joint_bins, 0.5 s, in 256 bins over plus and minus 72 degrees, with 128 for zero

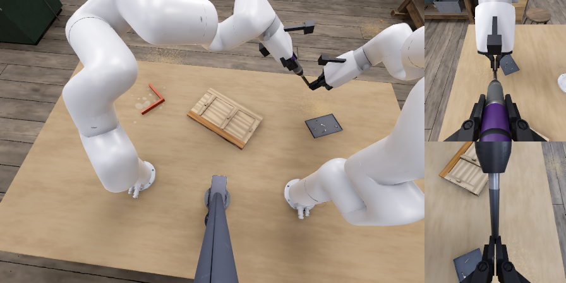R joints 118 2 -137 128 34 69 -126, 471 -348 188, 0 53 -85, 100 0 0, 2. L joints 48 18 -2 97 49 40 -75, 469 -206 295, 1 -71 -71, -100 -1 0, 29. Camera -100 7 785, 41 5 -91, 12 -99 0

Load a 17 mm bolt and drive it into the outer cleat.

128 128 128 128 128 128 128 0 133 129 122 127 131 128 127 0
